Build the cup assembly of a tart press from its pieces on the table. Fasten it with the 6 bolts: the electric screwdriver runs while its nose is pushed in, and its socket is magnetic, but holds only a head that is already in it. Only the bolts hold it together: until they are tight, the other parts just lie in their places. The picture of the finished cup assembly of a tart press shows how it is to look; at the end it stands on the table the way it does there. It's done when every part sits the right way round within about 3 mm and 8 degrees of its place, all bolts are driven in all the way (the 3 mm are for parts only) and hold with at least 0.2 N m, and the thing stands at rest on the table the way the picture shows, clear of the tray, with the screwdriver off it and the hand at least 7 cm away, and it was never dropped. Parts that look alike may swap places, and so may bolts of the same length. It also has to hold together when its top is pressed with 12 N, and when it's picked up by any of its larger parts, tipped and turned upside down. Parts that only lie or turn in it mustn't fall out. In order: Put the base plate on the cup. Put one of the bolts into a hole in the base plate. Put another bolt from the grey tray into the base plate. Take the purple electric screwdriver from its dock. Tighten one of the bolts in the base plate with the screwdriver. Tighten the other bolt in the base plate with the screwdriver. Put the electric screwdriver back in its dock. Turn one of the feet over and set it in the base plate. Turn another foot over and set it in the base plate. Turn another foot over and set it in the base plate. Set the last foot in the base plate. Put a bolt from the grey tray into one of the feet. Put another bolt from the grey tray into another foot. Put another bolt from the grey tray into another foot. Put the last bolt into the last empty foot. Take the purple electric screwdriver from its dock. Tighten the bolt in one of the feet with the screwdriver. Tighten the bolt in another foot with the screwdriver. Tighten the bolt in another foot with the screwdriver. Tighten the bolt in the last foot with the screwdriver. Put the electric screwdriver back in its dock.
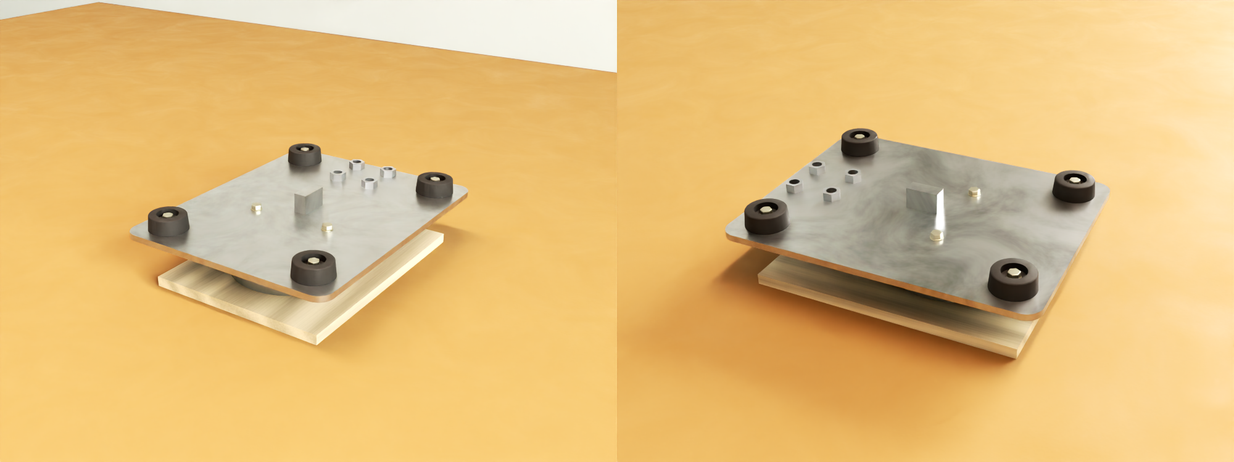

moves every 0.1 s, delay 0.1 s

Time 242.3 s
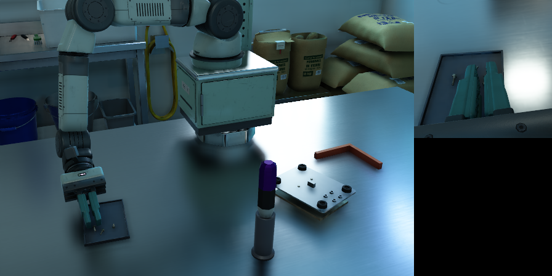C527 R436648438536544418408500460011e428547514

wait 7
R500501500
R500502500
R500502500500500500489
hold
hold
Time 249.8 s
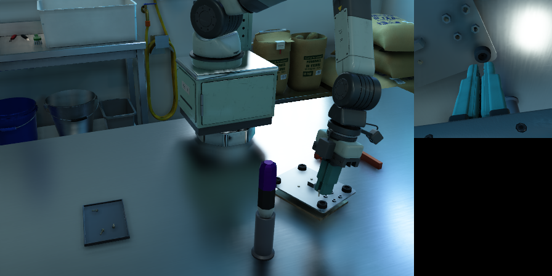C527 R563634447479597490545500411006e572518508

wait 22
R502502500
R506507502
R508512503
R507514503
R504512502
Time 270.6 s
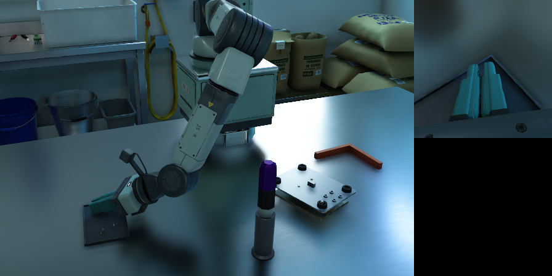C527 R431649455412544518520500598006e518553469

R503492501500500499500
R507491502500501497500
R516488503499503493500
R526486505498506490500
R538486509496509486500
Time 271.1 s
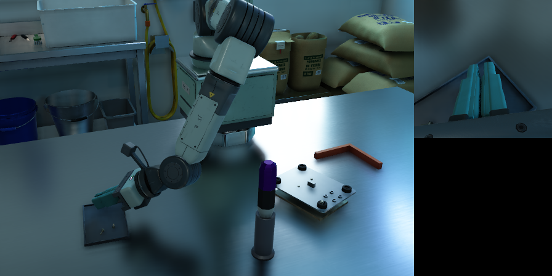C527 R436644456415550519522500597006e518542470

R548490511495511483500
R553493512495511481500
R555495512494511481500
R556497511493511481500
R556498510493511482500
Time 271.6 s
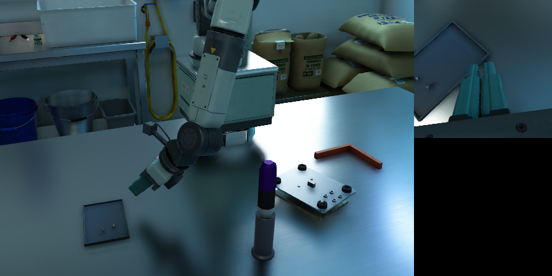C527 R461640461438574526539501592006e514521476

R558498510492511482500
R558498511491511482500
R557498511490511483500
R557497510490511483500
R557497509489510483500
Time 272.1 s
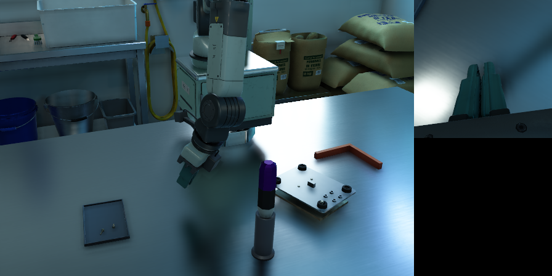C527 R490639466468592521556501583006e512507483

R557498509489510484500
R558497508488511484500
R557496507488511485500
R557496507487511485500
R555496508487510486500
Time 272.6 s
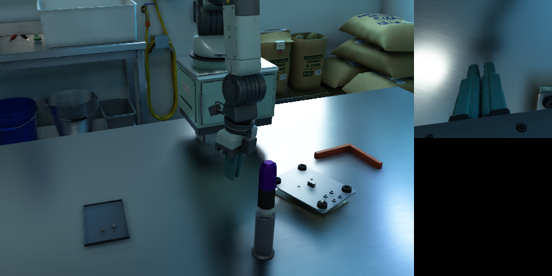C527 R519637469496600503570501571006e516499490

R549496507487509487500
R544496506488508489500
R532497504492506492500
R521497502495504495500
R511499501497502497500
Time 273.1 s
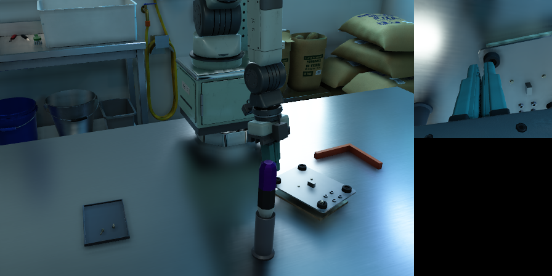C527 R541635472513598484579500561006e527497494

hold
hold
hold
hold
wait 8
R497504503
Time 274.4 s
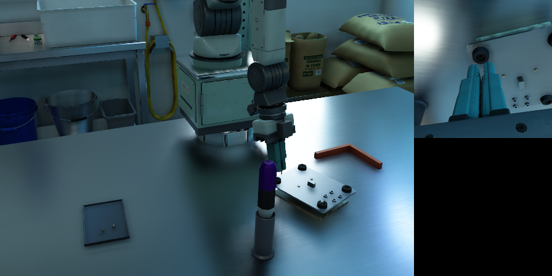C527 R543635472514597482580500560006e527497494

R494509507
R493513508
R496512505
R498508502
hold
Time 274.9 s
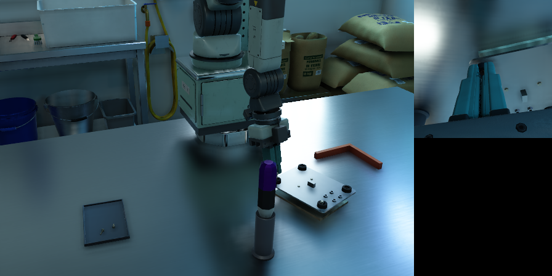C527 R540640475514597482580500560006e529501491

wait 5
R501501500
R501502500
hold
R500501500
R500502500
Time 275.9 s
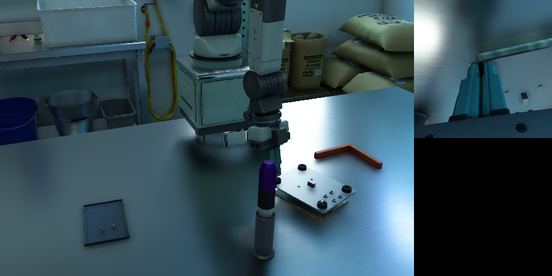C527 R541641475514597481580500560006e529502490

hold
R500502500
hold
hold
hold
R500501500
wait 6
R500501499
hold
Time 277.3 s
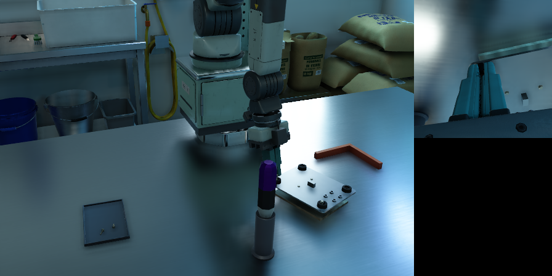C527 R541641475514597481580500560006e529502490

hold
hold
R501500500
hold
R500501501
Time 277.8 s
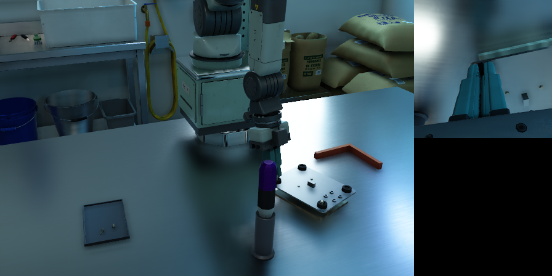C527 R541641475514597481580500560006e529502490

hold
R499501501
hold
R499501500
hold
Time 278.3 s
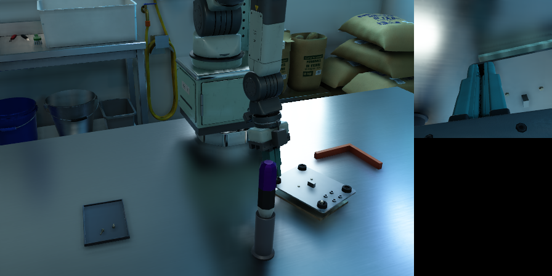C527 R540642475514597482580500560006e529503490

R499501499
R500501499
hold
R501501500
hold
hold
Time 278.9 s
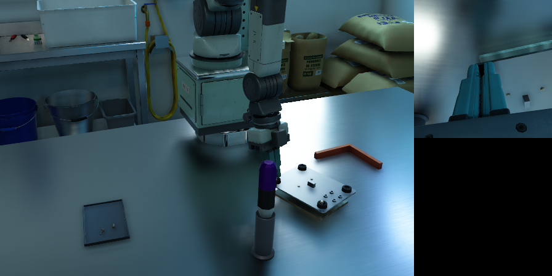C527 R540642475514597481580500560006e529503489

hold
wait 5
R501500500
hold
R502500500
hold
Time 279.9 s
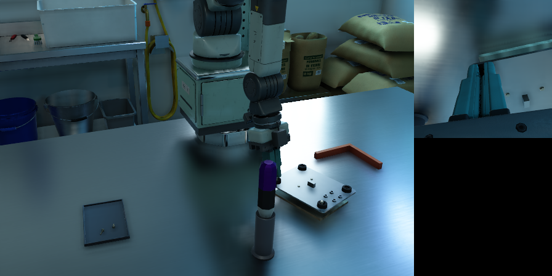C527 R541642475514597481580500560006e529503489

R501500500500500500514
R500500500500500500513
hold
hold
hold
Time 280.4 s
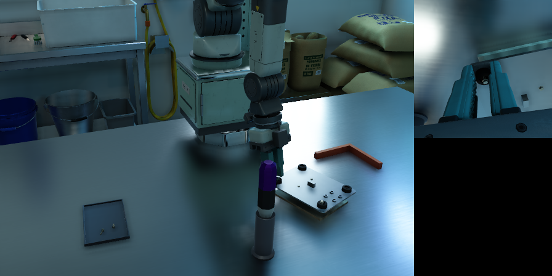C527 R541642475514597481580500560019e530503490

hold
hold
hold
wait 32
R500496500
R499492500500501500500
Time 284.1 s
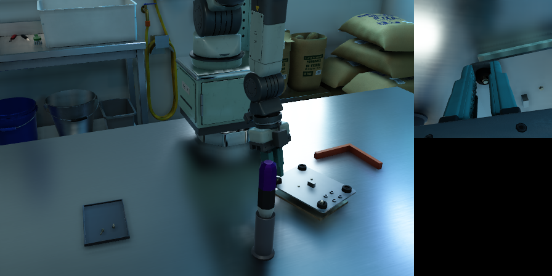C527 R541641475514597481580500560019e529503490

R498491500501503501500
R495491499502506501505
R490491497503512502500
R485490495505518503500
R480493494507523504500
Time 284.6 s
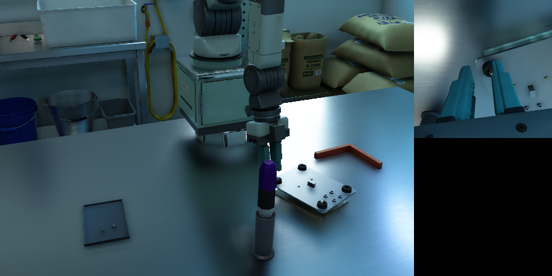C527 R537636474509598484589500547024e528498493

R476495494508526504500
R475497494509528503500
R474498493510528502500
R475500493510528501500
R475501494509528500500
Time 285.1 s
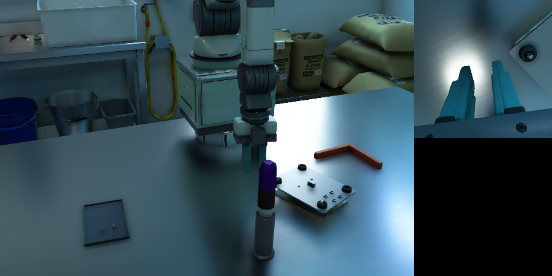C527 R525635471500600498600500500024e521497492

R476500494509528499500
R476500493509528498500
R477500493509527497500
R477500493509528496500
R477499492508528495500
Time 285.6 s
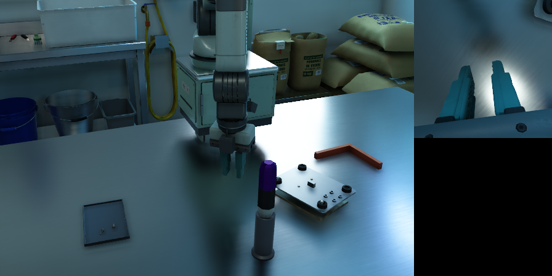C527 R512635467508599513587500452024e508500488

R478499492508527495500
R478500492507527494500
R478500492506527493500
R477499491506528492500
R478499490505528492500
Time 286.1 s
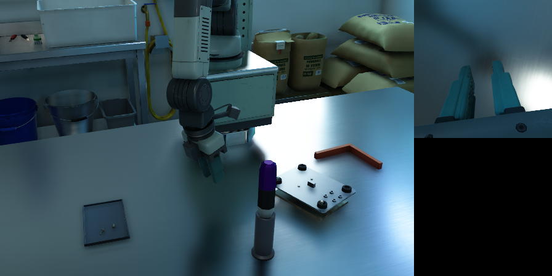C527 R501634463527595517554500416024e492504486

R478499489504528492500
R478499489503528492500
R478499489502527491500
R478498488501527490500
R477499488501527490500
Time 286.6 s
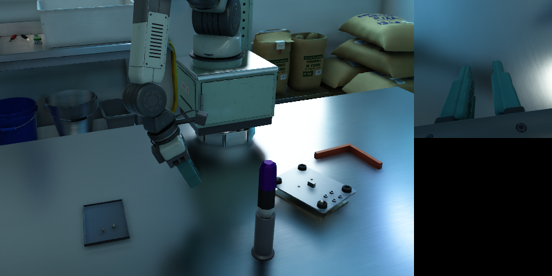C527 R489634458547588503507500400024e475509489

R477499487500527491500
R477499487499528491500
R477499486497528491500
R475499487496528491500
R475499487496528491500e469507518
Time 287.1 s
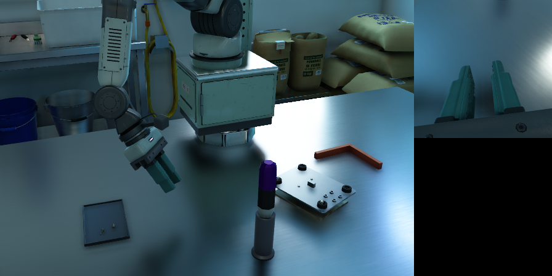C527 R477633451555579475459500409024e458512497

R475500487495528492500
R475502487494528492500
R474503487493528493500
R474504487493528494500
R474505487493528495500
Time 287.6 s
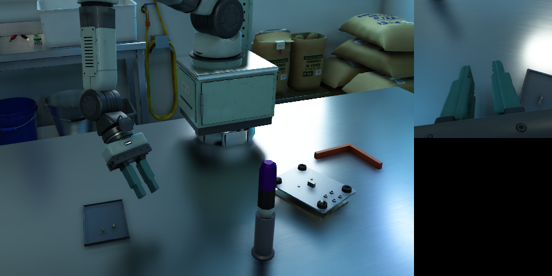C527 R464634444544568441420500440024e442518508

R474507488492528495500e479519513
R474509489491528496500
R474511489490528497500
R474512490490528498500
R474513490491528499500
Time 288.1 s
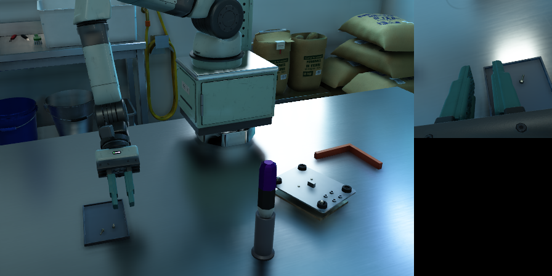C527 R450639439513554417401501485024e435529510

R476513492492526500500
R478512493492524501500
R484508495494517501500
R490505497496512501500
R495502498
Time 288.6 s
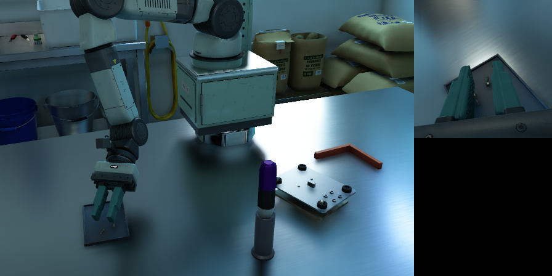C527 R440644436482545412402500521024e436540505

R499501499499502501500
hold
hold
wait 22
R500501500500500500487
R500502499500499500500
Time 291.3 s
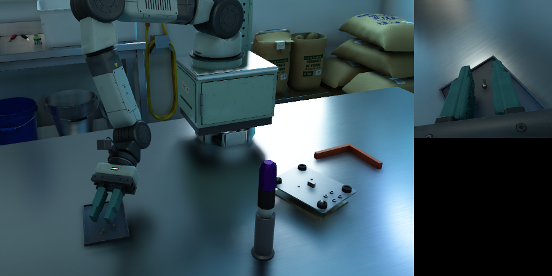C527 R440644436480544412403500523024e436540504

R500503498500498500500
R500503498
R501503498500498500500
R501504498500498500500
R500504499500498500500
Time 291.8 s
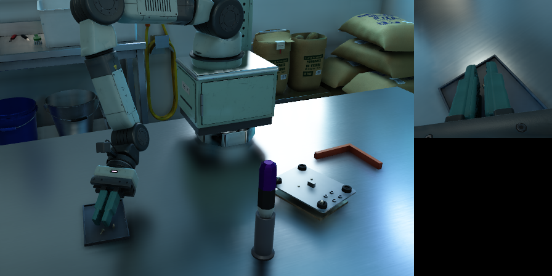C527 R440646435482544412402500519011e436542504

R501505499
R500505499
R501506499
R500504500
hold
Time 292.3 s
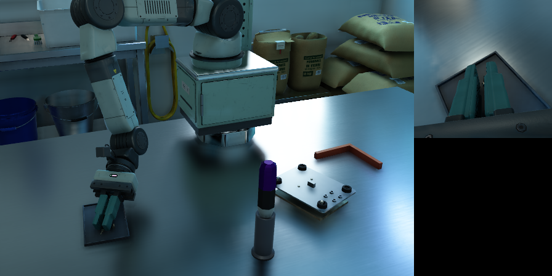C527 R440649434483544412402500518011e435544504

hold
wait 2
Re516495483
hold
R500500499
R499502501
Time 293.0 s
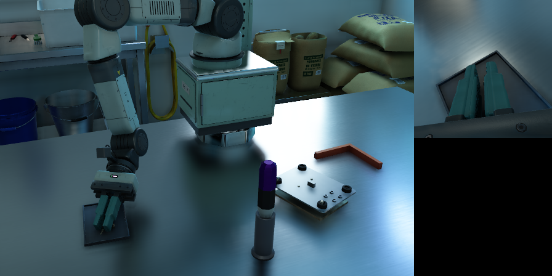C527 R440649434483544412402500518011e439543499

R500502500
R500502500500500500489
hold
hold
hold
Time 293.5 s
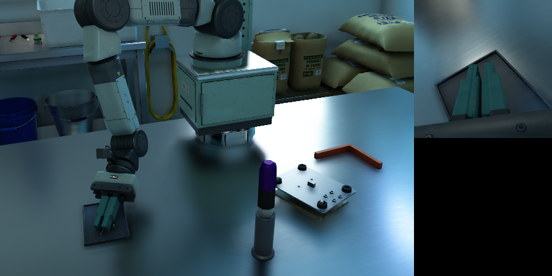C527 R440649434484543411402500518006e439544499

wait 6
Re511497489
hold
hold
R500501500
hold
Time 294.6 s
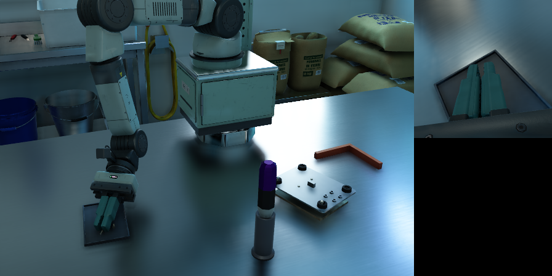C527 R440649434483543412402500518006e442543497

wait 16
R500500500
R500497500
R502493500500499500500
R505491501501497500500
R512489502503493499500
R522487504507487499500
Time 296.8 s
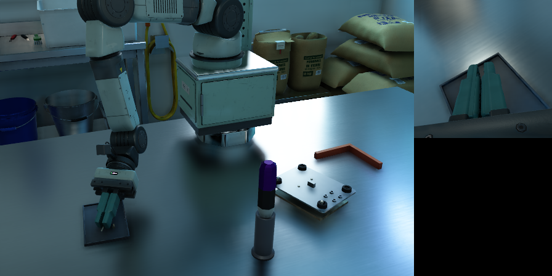C527 R442646435487545412401500514006e443538497

R533485506509482500500
R542489509512478501500
R550492511513474501500
R554495511514473502500
R554497512513473504500e519477496
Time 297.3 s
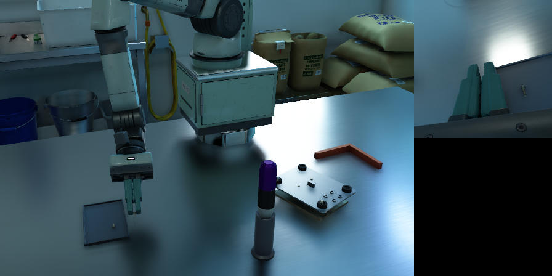C527 R464640439519562424403500475006e451523496

R555497512513472505500
R553498512512473506500
R553499512512473507500
R553499513511473508500
R552499514510473509500
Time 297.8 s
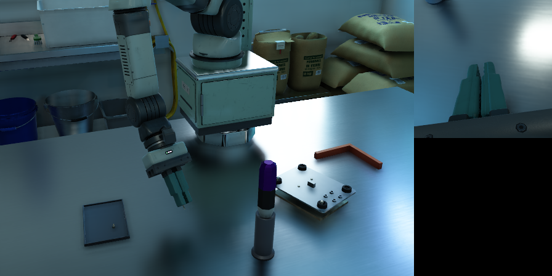C527 R491640445541579454425500433006e463514492

R552499514509473510500
R550498513508473511500
R549498512507473512500
R547498513506473513500
R549498513505473513500
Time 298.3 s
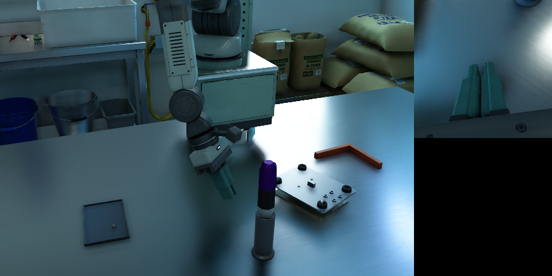C527 R517639451538591485465500406006e489508485

R548498512503473513500
R546498510502474513500
R548497511501473514500
R547497510499473514500
R547497510498473514500
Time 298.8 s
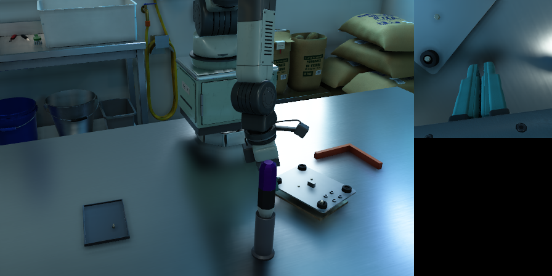C527 R541637456518598502512500401006e531505489

R547497509496474513500
R548496509495474513500
R548496508494473512500
R547497507493473512500
R547497507492474511500
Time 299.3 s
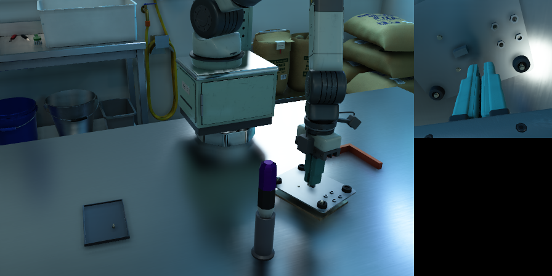C527 R566635460495600496556500417006e563508507

R542497506492477509500
R536498504493480507500
R526499503495485505500
R517499502496491503500
R508499500498496501500
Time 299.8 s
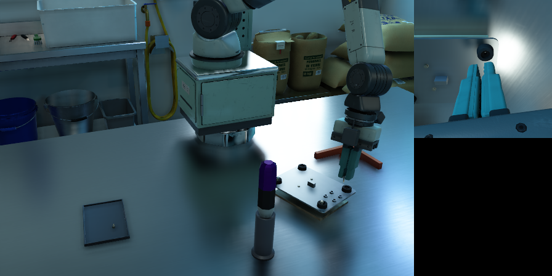C527 R582634462486597482579500439006e577513521

hold
hold
hold
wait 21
R500501501
R502506504
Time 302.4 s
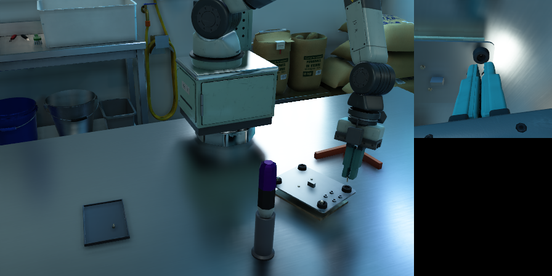C527 R583634462486597482580500440006e578513522

R504511507
R504514506
R502513504
R501509502
hold
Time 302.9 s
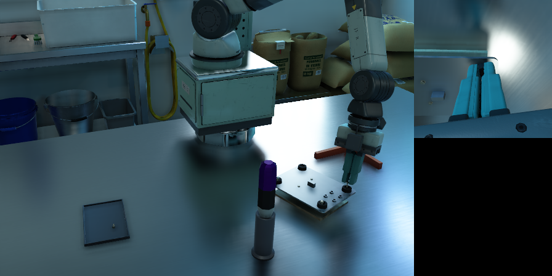C527 R584640465486597482580500440006e580517522

hold
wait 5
R500501499
R500502499
R500503500
hold
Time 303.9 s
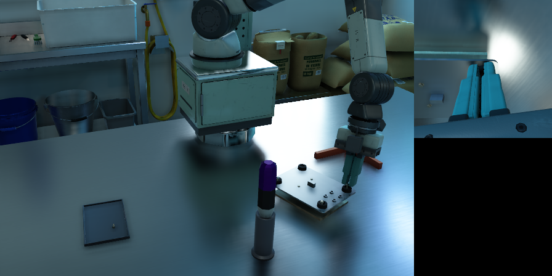C527 R584641464486597482580500440006e580517521

R500502500
hold
R500501500
R500501500
R500502500
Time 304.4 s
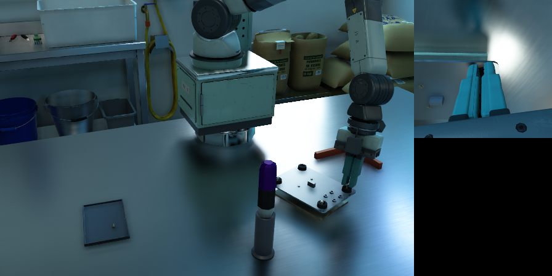C527 R584642464486597482580500440006e580518521

R500502500
hold
R500502500
hold
hold
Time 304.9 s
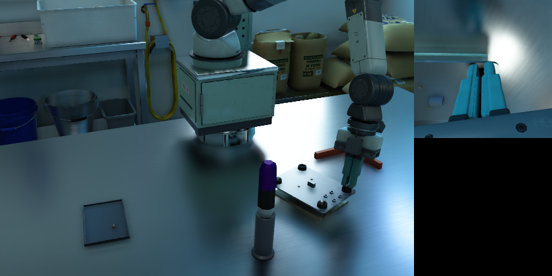C527 R584642464486597482580500440006e580518521

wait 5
R500501500
hold
R501501500
hold
hold
R501501500500500500515
R501501500500500500513
hold
hold
hold
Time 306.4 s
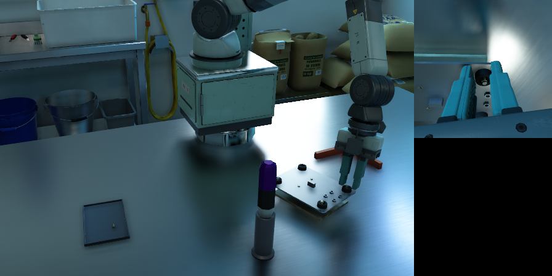C527 R584642464486597482580500439021e581519521

hold
hold
hold
hold
hold
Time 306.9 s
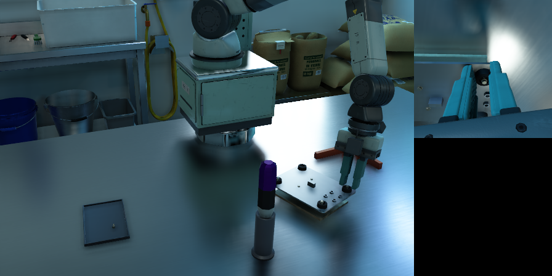C527 R584642464486597482580500439019e580518521

hold
hold
hold
hold
hold
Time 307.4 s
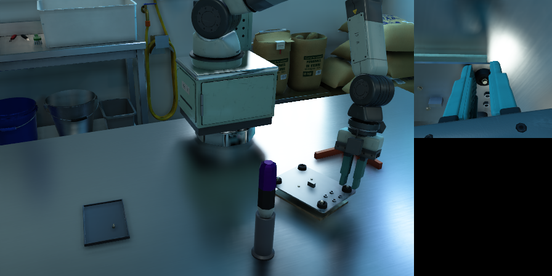C527 R584642464486597482580500439019e580518521

hold
hold
hold
hold
hold
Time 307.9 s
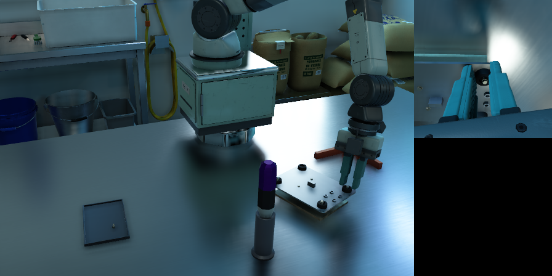C527 R584642464486597482580500439019e580518521

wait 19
R500498500
R500494500
R498491500
R495490499500502500500
R489490498500506499505
R478490496501511499500
